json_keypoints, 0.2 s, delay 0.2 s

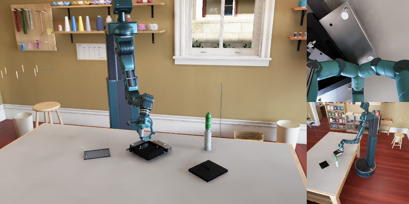R 530 17 813, 0 1 -100, -84 54 0, 0, tips 0 -8 136, 7 4 136, -6 3 136. Base. Camera 2050 -327 1548, -92 24 -30, 26 96 -3
{"arm": {"points": [529.6, 16.5, 933.3, 538.0, 12.0, 813.3, 521.2, 22.8, 813.4], "thumb": [0.0, -7.7, 136.3], "index": [7.1, 4.1, 135.5], "middle": [-5.6, 3.2, 136.0]}, "base": [0.0, 0.0, 0.000]}

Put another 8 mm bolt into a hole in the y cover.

{"arm": {"points": [529.7, 16.6, 937.2, 538.0, 12.0, 817.2, 521.2, 22.8, 817.3], "thumb": [0.0, -6.5, 135.4], "index": [6.4, 3.3, 135.1], "middle": [-4.7, 2.9, 135.6]}}
